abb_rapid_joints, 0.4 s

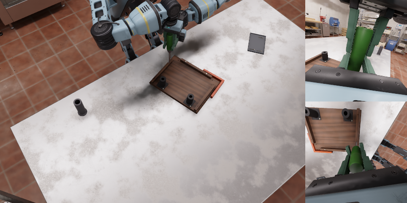R joints 124 31 -80 112 -84 97 -41, 448 -95 978, 4 4 -100, -84 -54 -5, 33. L joints 102 26 -102 121 -31 -42 -82, 459 -108 944, 54 -84 -2, -84 -54 -5, 33. Torso joints 369. Base. Camera 1117 -696 1961, -39 29 -88, 59 81 1
T_ROB_R: MoveAbsJ [124.3,30.9,-80.1,112.4,-84.2,97.4,-40.6], vmax, fine, tool0;
T_ROB_R: g_MoveTo 33.3;
T_ROB_L: MoveAbsJ [102.2,25.7,-101.8,121.4,-31.0,-42.1,-82.4], vmax, fine, tool0;
T_ROB_L: g_MoveTo 33.2;
Set_torso [369.4];
Set_base [0.0,0.0,0.0];

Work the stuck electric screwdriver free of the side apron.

T_ROB_R: MoveAbsJ [124.2,31.6,-80.0,113.7,-86.1,96.1,-40.3], vmax, fine, tool0;
T_ROB_R: g_MoveTo 0.1;
T_ROB_L: MoveAbsJ [102.1,25.9,-101.5,121.2,-31.2,-41.8,-81.9], vmax, fine, tool0;
T_ROB_L: g_MoveTo 0.0;
